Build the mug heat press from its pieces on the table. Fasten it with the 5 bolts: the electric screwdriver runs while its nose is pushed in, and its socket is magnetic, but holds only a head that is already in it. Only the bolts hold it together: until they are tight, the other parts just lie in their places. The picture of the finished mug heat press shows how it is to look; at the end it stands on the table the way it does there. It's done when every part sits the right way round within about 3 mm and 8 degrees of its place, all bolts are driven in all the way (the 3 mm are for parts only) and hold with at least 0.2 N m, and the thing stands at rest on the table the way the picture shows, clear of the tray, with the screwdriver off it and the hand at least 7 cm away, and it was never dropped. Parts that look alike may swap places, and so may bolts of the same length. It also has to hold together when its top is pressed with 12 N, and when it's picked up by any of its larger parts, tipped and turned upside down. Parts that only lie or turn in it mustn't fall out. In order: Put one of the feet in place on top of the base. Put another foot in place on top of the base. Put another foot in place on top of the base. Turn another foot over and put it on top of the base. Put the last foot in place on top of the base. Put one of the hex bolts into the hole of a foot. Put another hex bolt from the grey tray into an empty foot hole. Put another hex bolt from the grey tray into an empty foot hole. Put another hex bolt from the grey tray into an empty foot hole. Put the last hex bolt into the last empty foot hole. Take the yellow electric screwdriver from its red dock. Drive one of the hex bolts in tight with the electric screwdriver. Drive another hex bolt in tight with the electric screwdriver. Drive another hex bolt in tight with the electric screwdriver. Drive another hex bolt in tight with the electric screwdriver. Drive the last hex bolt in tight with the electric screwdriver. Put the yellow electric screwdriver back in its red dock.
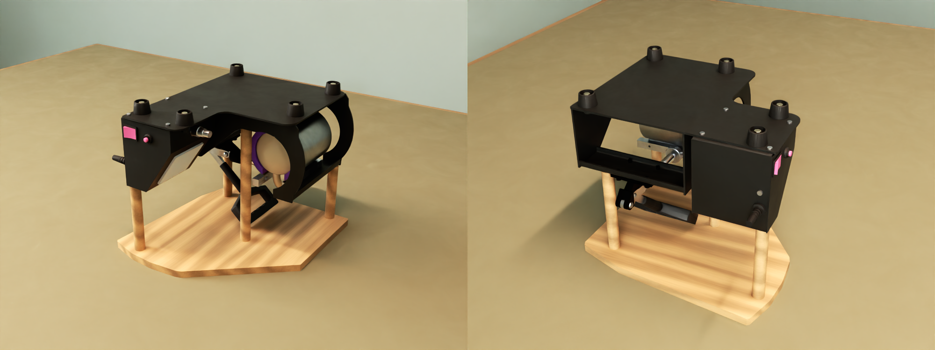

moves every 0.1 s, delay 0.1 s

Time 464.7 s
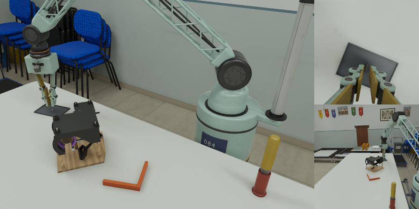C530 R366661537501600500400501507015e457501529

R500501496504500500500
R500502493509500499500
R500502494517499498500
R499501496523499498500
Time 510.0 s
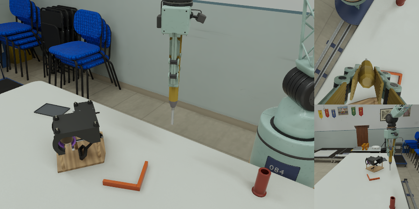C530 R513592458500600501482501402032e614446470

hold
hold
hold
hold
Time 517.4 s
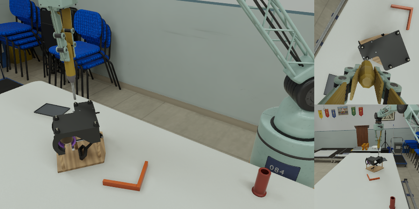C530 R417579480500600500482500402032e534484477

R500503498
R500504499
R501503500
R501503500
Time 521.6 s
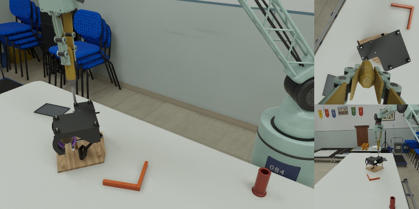C530 R417582479499600501482500402032e535484477

hold
hold
R500510500
hold
hold
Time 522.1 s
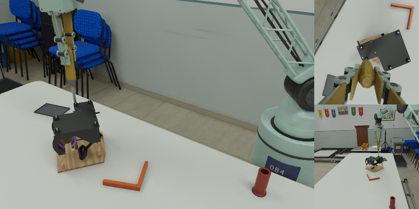C530 R417582479499600500482500402032e535484477

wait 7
R499511500
hold
R499500500
hold
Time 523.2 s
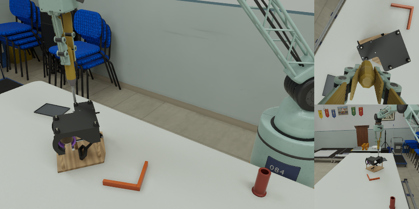C530 R417582480500600500482500402032e534484477

R500501500
hold
hold
hold
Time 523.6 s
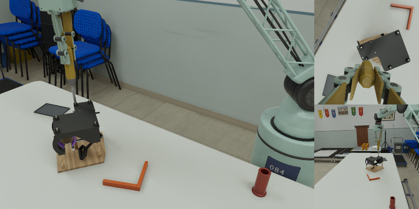C530 R417581480499600500482500402032e535484477

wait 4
R500503500500500499500
R500504500
R500505500
hold
R500504500
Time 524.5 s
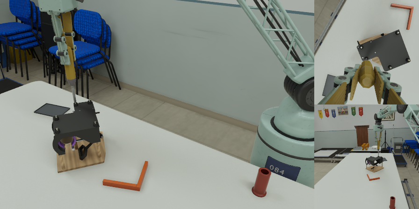C530 R417582480499600500482500402032e534484477

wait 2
R501504500
hold
R500504500
hold
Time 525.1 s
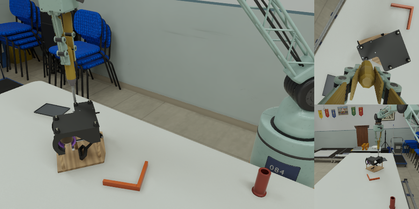C530 R417582480499600500482500402032e535484477

R500505500
hold
hold
R500505499
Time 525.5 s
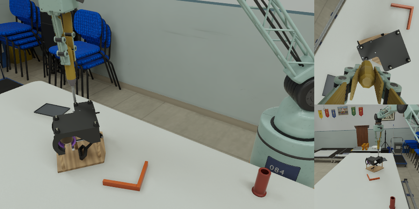C530 R417582480499600500482500402032e535484477

hold
hold
R500505500
hold
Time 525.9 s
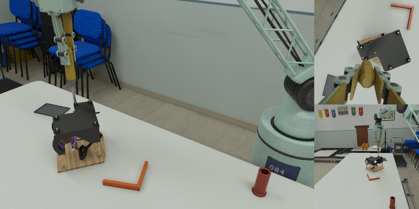C530 R417582479499600500482500402032e535484477

hold
hold
hold
hold
R500506500
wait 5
R500507499
hold
hold
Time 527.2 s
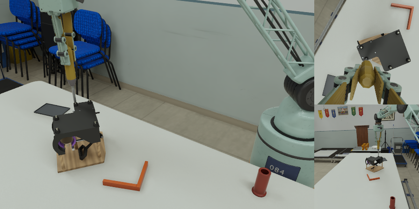C530 R417582479499600501482500402032e535484477

R500507500
hold
hold
hold
R500508500
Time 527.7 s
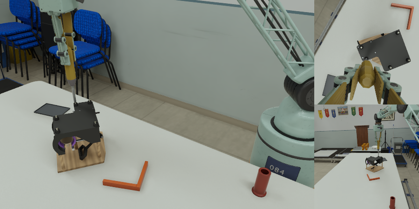C530 R417582479499600500482500402032e535484477

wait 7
R500509500
hold
hold
hold
hold
R500509499
hold
hold
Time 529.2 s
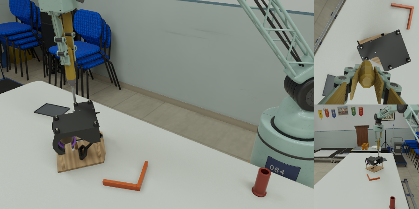C530 R417582479499600501482500402032e535484477

hold
R500510500
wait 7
R500511499
hold
R500511500
hold
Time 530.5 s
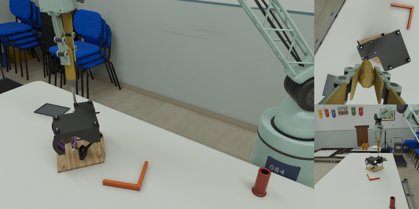C530 R417582479499600501482500402032e535484477

hold
hold
hold
R500512499
hold
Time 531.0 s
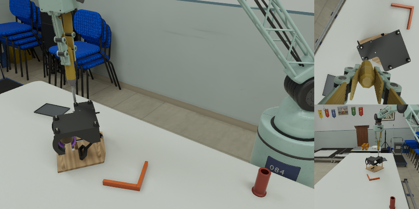C530 R417582479499600500482500402032e535484477

hold
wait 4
R500513500
hold
R500513500499500498500
